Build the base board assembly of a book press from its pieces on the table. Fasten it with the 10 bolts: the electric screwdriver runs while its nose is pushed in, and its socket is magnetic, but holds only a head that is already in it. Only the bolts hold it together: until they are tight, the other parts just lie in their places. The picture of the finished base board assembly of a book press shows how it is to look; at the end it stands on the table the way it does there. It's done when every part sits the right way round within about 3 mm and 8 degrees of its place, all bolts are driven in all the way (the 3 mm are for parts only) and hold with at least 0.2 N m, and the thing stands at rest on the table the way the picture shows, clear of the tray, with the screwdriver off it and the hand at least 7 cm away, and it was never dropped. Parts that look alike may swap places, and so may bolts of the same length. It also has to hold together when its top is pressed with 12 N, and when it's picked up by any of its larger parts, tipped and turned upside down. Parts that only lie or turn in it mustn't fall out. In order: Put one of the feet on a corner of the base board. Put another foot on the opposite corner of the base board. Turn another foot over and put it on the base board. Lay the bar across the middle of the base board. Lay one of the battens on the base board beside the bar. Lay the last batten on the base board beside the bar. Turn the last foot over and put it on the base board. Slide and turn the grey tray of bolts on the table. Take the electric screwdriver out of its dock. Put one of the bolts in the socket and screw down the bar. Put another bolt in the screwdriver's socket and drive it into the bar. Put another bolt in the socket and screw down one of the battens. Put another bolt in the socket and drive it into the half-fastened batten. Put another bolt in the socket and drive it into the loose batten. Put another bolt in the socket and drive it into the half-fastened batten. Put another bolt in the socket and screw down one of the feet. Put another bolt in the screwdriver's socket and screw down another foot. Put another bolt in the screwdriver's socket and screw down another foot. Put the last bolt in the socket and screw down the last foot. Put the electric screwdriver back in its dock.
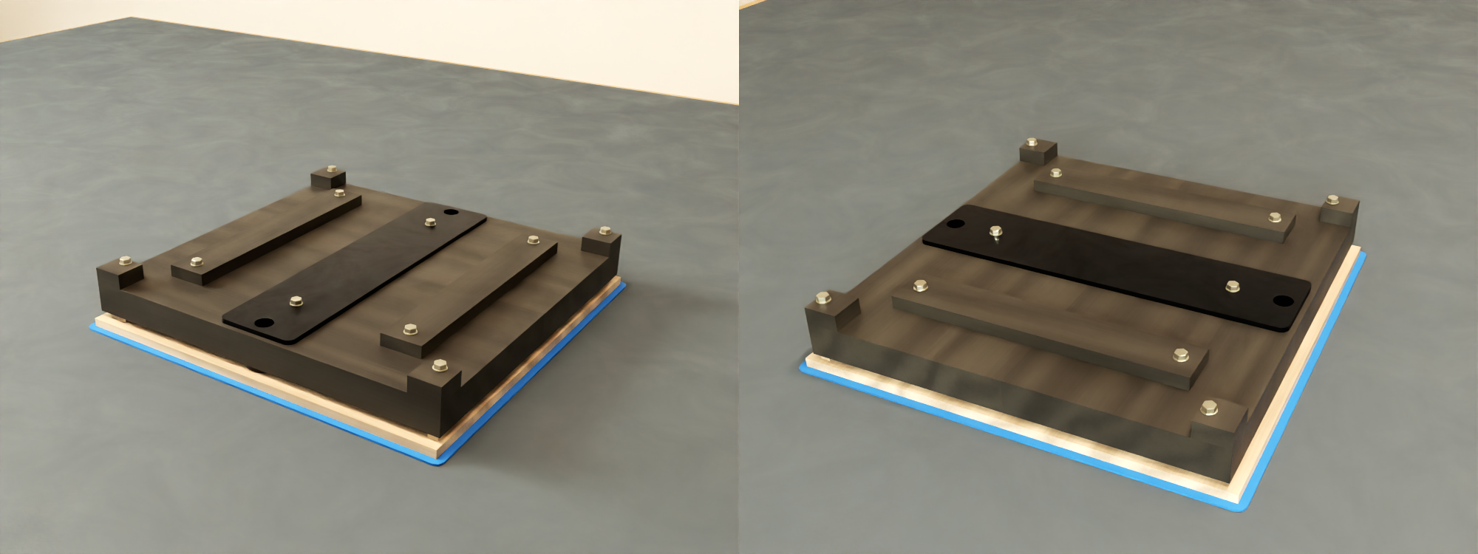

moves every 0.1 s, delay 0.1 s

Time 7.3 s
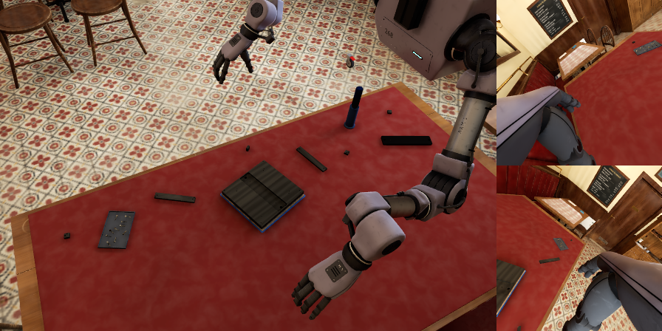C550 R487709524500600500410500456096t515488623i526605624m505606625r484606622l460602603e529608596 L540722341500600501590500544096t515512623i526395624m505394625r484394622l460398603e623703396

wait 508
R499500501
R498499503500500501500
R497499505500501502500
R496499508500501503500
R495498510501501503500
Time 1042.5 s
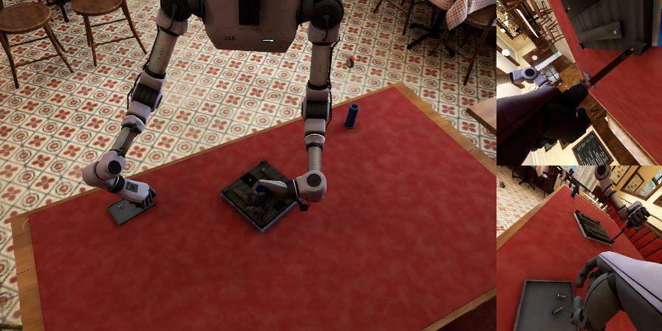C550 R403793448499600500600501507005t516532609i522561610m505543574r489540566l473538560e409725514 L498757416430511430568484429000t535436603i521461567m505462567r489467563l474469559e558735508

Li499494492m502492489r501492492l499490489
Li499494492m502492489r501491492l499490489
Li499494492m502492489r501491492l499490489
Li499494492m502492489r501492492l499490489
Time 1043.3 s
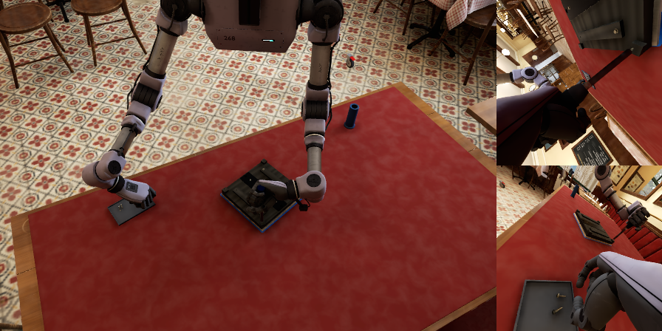C550 R403793448499600500600501507005t516532609i522561610m505543574r489540566l473538560e409725514 L498757416430512430568484429000t535436603i521461567m505462567r489467563l474469559e558735508

Li499494492m502492489r501492492l499490488
Li499494492m502492489r501492492l499490488
Li499494492m502492489r501492492l499490488
Li499494492m502492489r501491492l499490489
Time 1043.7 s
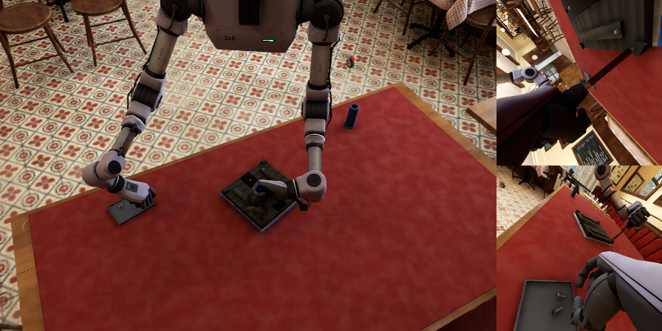C550 R403793448499600500600501507005t516532609i522561610m505543574r489540566l473538560e409725514 L499757416430512430568484429000t535436603i521461566m505462567r489467563l474469559e558735508

Li499494492m502492489r501491492l499490489
Li499494492m502492489r501492492l499490489
Li499494492m502492489r501492492l499490489
Li499494492m502492489r501491492l499490489
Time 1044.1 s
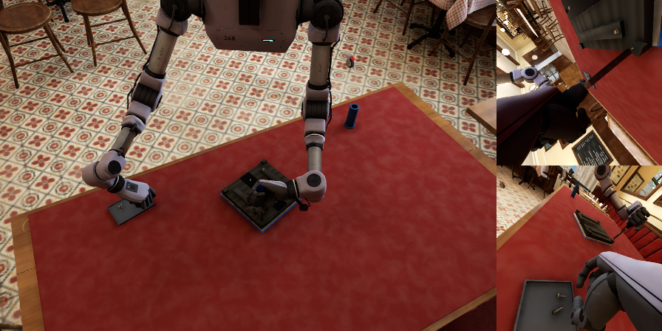C550 R403793448499600500600501507005t516532609i522561610m505543574r489540566l473538560e409725514 L499757416430512430568484429000t535436603i521461566m505462567r489467563l474469559e558735508

Li499494492m502492489r501491492l499490489
Li499494492m502492489r501491492l499490489
Li499494492m502492489r501491492l499490489
Li499494492m502492489r501491492l499490489
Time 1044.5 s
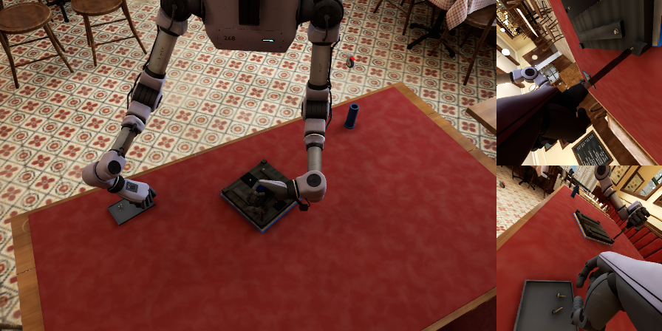C550 R403793448499600500600501507005t516532609i522561610m505543574r489540566l473538560e409725514 L498757416430512430568484429000t535436603i521461566m505462567r489467563l474469559e558735508

Li499494492m502492489r501491492l499490489
Li499494492m502492489r501491492l499490489
Li499494492m502492489r501491493l499490489
L501502503i499494492m502492489r501491493l499490489
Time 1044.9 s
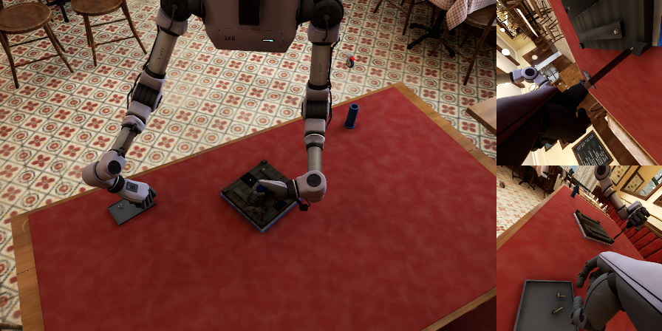C550 R403793448499600500600501507005t516532609i522561610m505543574r489540566l473538560e409725514 L498757416430511430568484429000t535436603i521461566m505462567r489467562l474469559e558735508

L501501503i499494492m502492489r501492492l499490489
L500501503i499494492m502492489r501492492l499490489
L500500503i499494492m502492489r501492492l499490489
L501500503i499494492m502492489r501492492l499490489
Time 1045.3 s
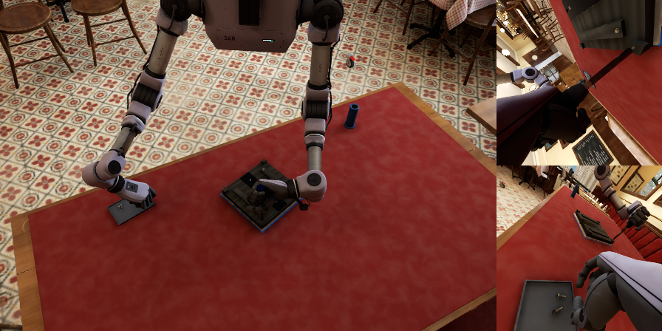C550 R403793448499600500600501507005t516532609i522561610m505543574r489540566l473538560e409725514 L499756416430511430568484429000t535436603i521461566m505462567r489467563l474469559e558735509

L501499503i499494492m502492489r501492492l499490489
L501498503i499494492m502492489r501492492l499490489
L500497502i499494492m502492489r501492492l499490489
L500496500i499494492m502492489r501492492l499490489
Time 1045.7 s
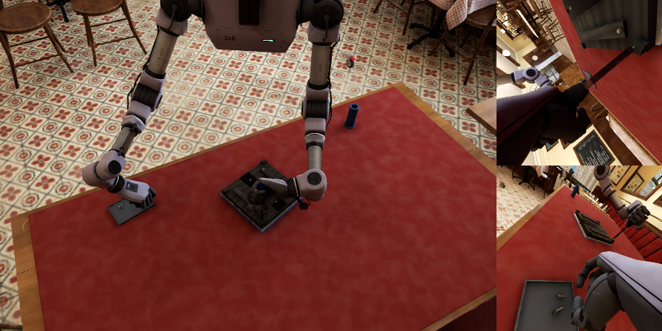C550 R403793448499600501600501507005t516532609i522561610m505543574r489540566l473538560e409725514 L499756417429510430568484429000t535436603i521461566m505462567r489467562l474469559e558735510

L500495499i499494492m502492489r501491492l499490489
L500494500i499494492m502492489r501491493l499490489
L500494500i499494492m502492489r501492493l499490489
L500495500i499494492m502492489r501492492l499490489
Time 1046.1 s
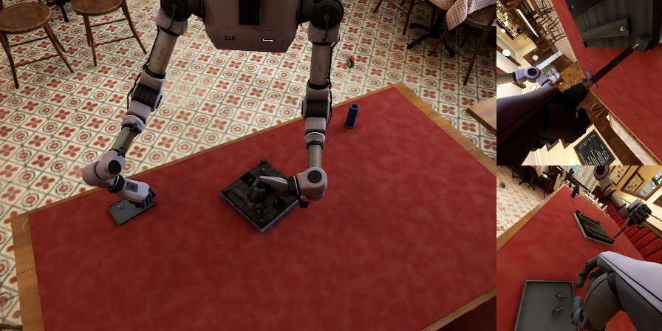C550 R403793448499600501600501507005t516532609i522561610m505543574r489540566l473538560e409725514 L499754417429510430568484429000t535436603i521461566m505462567r489467563l474469559e558735510

L500496500i499494492m502492489r501492492l499490489
L500498500i499494492m502492489r501492492l499490489
Li499494492m502492489r501492492l499490489
Li499494492m502492489r501492492l499490489
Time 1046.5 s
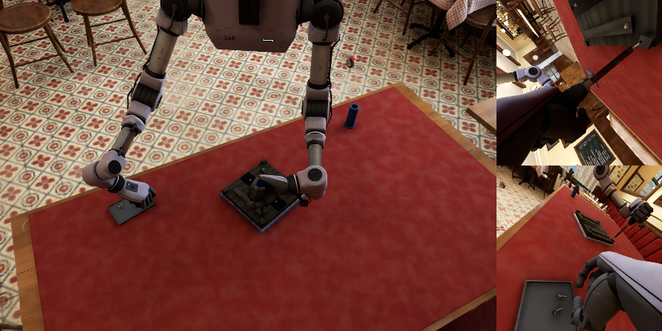C550 R403793448499600501600501507005t516532609i522561610m505543574r489540566l473538560e409725514 L499752417429510430568484429000t535436603i521461566m505462567r489467562l474469559e558735510

Li499494492m502492489r501492492l499490489
Li499494492m502492489r501492492l499490489
Li499494492m502492489r501492492l499490489
Li499494492m502492489r501492493l499490489
Li499494492m502492489r501491493l499490489
Li499494492m502492489r501491492l499490489
Li499494492m502492489r501492492l499490489
Li499494492m502492489r501492492l499490489
Li499494492m502492489r501492492l499490489
Li499494492m502492489r501492492l499490489
Li499494492m502492489r501492492l499490489
Li499494492m502492489r501492492l499490489
Li499494492m502492489r501492492l499490489
Li499494492m502492489r501492492l499490489
Li499494492m502492489r501492492l499490489
Li499494492m502492489r501492492l499490489
Li499494492m502492489r501492493l499490489
Li499494492m502492489r501492493l499490489
Li499494492m502492489r501492493l499490489
Li499494492m502492489r501492492l499490489
Li499494492m502492489r501492492l499490489
Li499494492m502492489r501492492l499490489
Li499494492m502492489r501492492l499490489
Li499494492m502492489r501492492l499490489
Li499494492m502492489r501492492l499490488
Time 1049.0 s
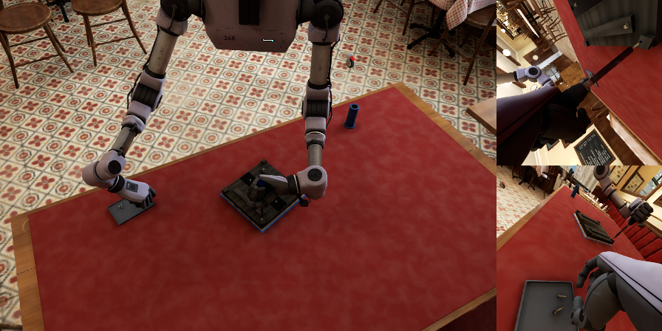C550 R403793448499600501600501507005t516532609i522561610m505543574r489540566l473538560e409725514 L499752417429510430568484429000t535436603i521461566m505462567r489467562l474469559e558735510

Li499494492m502492489r501492492l499490488
Li499494492m502492489r501492493l499490489
Li499494492m502492489r501491493l499490489
Li499494492m502492489r501491493l499490489
Li499494492m502492489r501492492l499490489
Li499494492m502492489r501492492l499490489
Li499494492m502492489r501492492l499490489
Li499494492m502492489r501492492l499490489
Li499494492m502492489r501492492l499490489
Li499494493m502492489r501492492l499490489
Li499494493m502492489r501492492l499490489
Li499494492m502492489r501492492l499490489
Li499494492m502492489r501492492l499490489
Li499494492m502492489r501492492l499490488
Li499494492m502492489r501492492l499490488
Li499494492m502492489r501492492l499490489
Li499494492m502492489r501491493l499490489
Li499494492m502492489r501491493l499490489
Li499494492m502492489r501492492l499490489
Li499494492m502492489r501492492l499490489
Li499494492m502492489r501492492l499490489
Li499494492m502492489r501492492l499490489
Li499494492m502492489r501492492l499490489
Li499494492m502492489r501492492l499490489
Li499494492m502492489r501492492l499490489
Li499494492m502492489r501492492l499490489
Li499494492m502492489r501492492l499490489
Li499494492m502492489r501492492l499490489
Li499494492m502492489r501492493l499490489
Li499494492m502492489r501492493l499490489
Li499494492m502492489r501492493l499490488
Li499494492m502492489r501492492l499490488
Li499494492m502492489r501492492l499490489
Li499494492m502492489r501492492l499490489
Li499494493m502492489r501492492l499490489
Li499494493m502492489r501492492l499490489
Li499494492m502492489r501492492l499490489
Li499494492m502492489r501492493l499490489
Li499494492m502492489r501492493l499490489
Li499494492m502492489r501492492l499490489
Li499494492m502492489r501492492l499490489
